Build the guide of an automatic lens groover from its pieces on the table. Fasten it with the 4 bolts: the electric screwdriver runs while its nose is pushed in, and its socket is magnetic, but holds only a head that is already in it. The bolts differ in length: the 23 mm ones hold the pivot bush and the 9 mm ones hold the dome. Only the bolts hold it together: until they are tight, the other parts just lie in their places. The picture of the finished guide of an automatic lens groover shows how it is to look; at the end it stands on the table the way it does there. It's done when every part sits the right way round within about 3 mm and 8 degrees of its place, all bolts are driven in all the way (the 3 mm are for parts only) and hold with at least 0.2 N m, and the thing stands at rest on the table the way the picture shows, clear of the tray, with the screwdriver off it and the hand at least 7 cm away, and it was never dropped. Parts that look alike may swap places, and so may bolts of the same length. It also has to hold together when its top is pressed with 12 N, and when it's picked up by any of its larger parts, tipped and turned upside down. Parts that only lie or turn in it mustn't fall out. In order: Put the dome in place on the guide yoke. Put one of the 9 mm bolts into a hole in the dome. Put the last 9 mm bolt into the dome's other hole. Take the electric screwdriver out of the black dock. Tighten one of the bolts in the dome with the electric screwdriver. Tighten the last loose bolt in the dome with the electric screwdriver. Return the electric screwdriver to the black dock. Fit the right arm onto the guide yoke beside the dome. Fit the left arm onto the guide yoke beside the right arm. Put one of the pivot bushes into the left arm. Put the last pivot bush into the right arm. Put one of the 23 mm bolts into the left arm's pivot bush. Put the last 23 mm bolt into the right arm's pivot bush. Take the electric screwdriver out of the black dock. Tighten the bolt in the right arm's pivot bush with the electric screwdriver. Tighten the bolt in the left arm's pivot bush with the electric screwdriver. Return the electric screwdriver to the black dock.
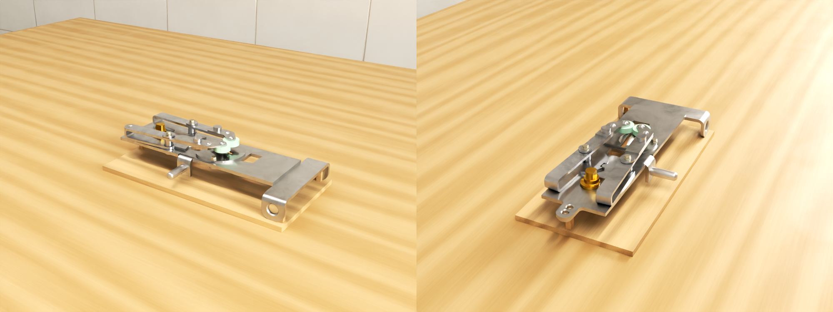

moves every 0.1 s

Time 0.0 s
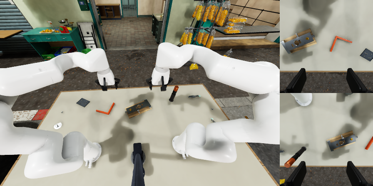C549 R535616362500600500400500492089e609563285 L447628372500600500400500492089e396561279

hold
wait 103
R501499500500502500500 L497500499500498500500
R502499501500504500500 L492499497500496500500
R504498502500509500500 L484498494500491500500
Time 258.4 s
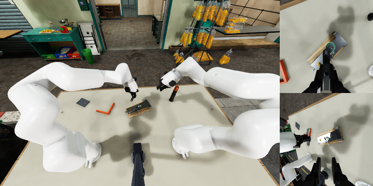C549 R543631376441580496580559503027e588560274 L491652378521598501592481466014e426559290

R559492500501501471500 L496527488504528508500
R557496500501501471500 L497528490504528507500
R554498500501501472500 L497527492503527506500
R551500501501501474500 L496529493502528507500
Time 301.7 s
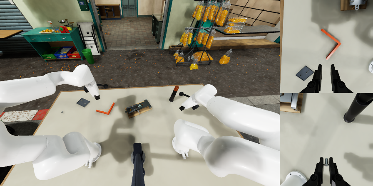C549 R593668354474596512580514558014e569568257 L416652370500600500536500407021e396562269

R444497502491503495500
R443497503491503495500
R442497504491502495500
R443498503491502495500
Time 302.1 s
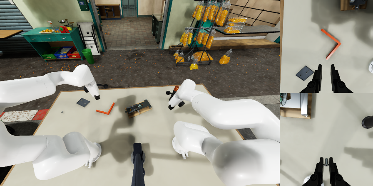C549 R567667355485599498584513552014e569568256 L416652370500600500536500407021e396562269

R444499504491502495500
R443500505491502495500e500485534
R442501506491503495500
R443501507491503495500
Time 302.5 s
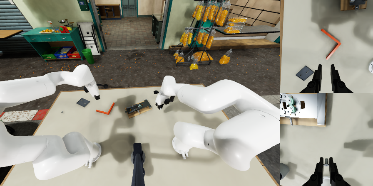C549 R547668356493599488587512548014e570563268 L416652370500600500537500407021e395562269

R443501509491503494500
R445502510492502494500
R447504511492502493500
R446504513492502493500
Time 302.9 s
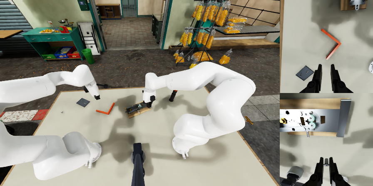C549 R524669360501597475590510543014e573559295 L416652370500600500536500407021e395562269

R447505515492503493500
R447507516492503494500
R451509517492503493500
R452509518492502493500
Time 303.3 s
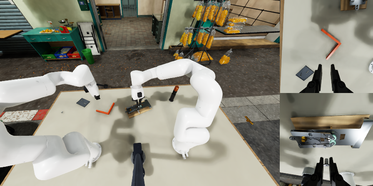C549 R500671367511592463592505538014e574570330 L416652370500600500537500407021e395562269

R460511516494501494500
R468512515495501495500
R476514511497501496500
R485515508498501497500
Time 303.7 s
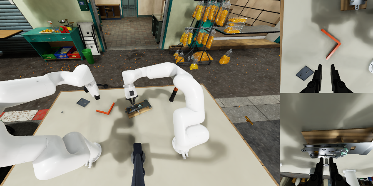C549 R487676373517588456593501537014e562585345 L416652370500600500537500407021e395562269

R492514505
R497512503
R498507501
R500505499
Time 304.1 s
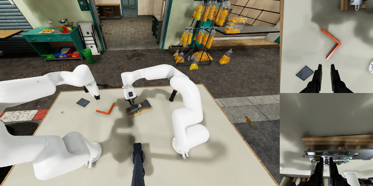C549 R486681374517588456593500537014e559589347 L416652370500600500536500407021e395562269

hold
R501501500
R500500500
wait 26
R499501500
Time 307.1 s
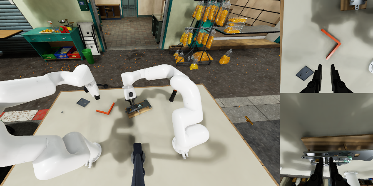C549 R486681374517588456593501537014e559589347 L416652370500600500536500407021e396562269

R499503500
hold
R501502500
R500502500
